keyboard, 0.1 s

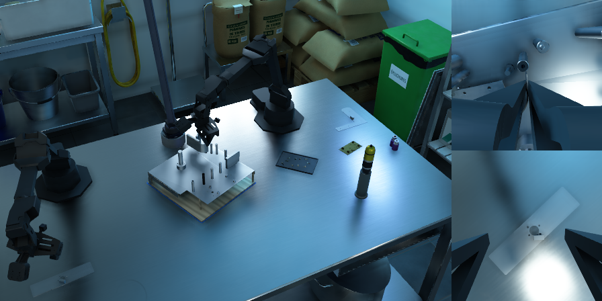R -543 1179 988, 8 93 36, 98 -1 -20, 66. L -89 1185 1519, 1 100 -1, 50 -2 -87, 1. Camera 1308, -1 63 78, 100 1 0

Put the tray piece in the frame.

R> x1 L> f1 x1
